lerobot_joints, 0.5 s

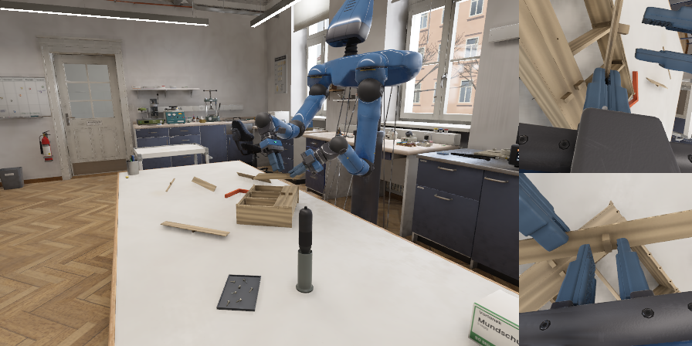R joints -35 54 55 27 -92 101, 583 257 228, -6 51 -86, 88 42 19, 26. L joints 28 -1 124 46 -87 15, 521 268 198, 71 -44 -55, 16 -66 73, 4. Torso joints 637. Base. Camera 1129 1381 501, -37 -90 -23, -92 38 -2
{"right_j1.pos": -34.8, "right_j2.pos": 53.5, "right_j3.pos": 54.7, "right_j4.pos": 27.3, "right_j5.pos": -91.7, "right_j6.pos": 101.1, "right_grip.pos": 27, "left_j1.pos": 28.2, "left_j2.pos": -0.7, "left_j3.pos": 123.8, "left_j4.pos": 46.4, "left_j5.pos": -86.7, "left_j6.pos": 14.6, "left_grip.pos": 4, "t1.pos": 636.9, "forward.pos": 0.0, "left.pos": 0.0, "turn_left.pos": 0.0}

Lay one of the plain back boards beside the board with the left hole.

{"right_j1.pos": -35.6, "right_j2.pos": 54.3, "right_j3.pos": 49.1, "right_j4.pos": 27.0, "right_j5.pos": -86.9, "right_j6.pos": 99.6, "right_grip.pos": 27, "left_j1.pos": 28.2, "left_j2.pos": -0.7, "left_j3.pos": 123.8, "left_j4.pos": 46.4, "left_j5.pos": -86.7, "left_j6.pos": 14.6, "left_grip.pos": 0, "t1.pos": 636.9, "forward.pos": 0.0, "left.pos": 0.0, "turn_left.pos": 0.0}
